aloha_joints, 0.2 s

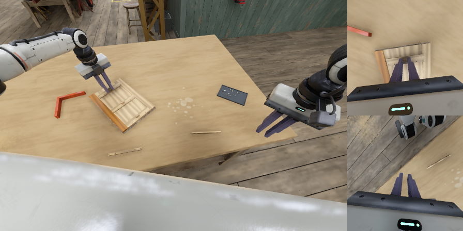R joints 97 65 -98 124 -88 88 -92, 372 -272 132, 0 -1 -100, 50 86 -1, 17. L joints 81 47 -92 55 91 -77 -116, 577 425 36, 4 -2 -100, 83 -56 4, 17. Torso joints 323. Base. Camera 140 10 519, 54 8 -84, 14 -99 0
[1.407, 0.822, -1.597, 0.967, 1.581, -1.348, -2.026, 0.13, 1.697, 1.140, -1.702, 2.158, -1.535, 1.532, -1.600, 0.13, 0.323, 0.000, 0.000, 0.000]

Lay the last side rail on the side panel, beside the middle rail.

[1.404, 0.831, -1.596, 0.977, 1.580, -1.345, -2.025, 0.00, 1.697, 1.139, -1.702, 2.158, -1.535, 1.532, -1.600, 0.13, 0.323, 0.000, 0.000, 0.000]
